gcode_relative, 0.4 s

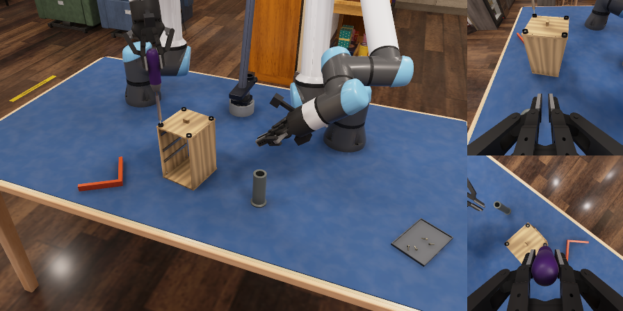R 483 -73 398, 27 21 -94, 61 -79 0, 31. L 445 236 202, 1 -77 -64, -100 0 -1, 10. Camera 1363 506 845, -75 -30 -59, -37 93 0

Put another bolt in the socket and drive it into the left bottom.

T1 G91 G1 X-0.2 Y-0.2 Z-2.4 A0.0 B0.0 C0.0 S21.6
T2 G91 G1 X3.4 Y90.9 Z-24.3 A6.5 B-0.2 C-0.3 S10.0
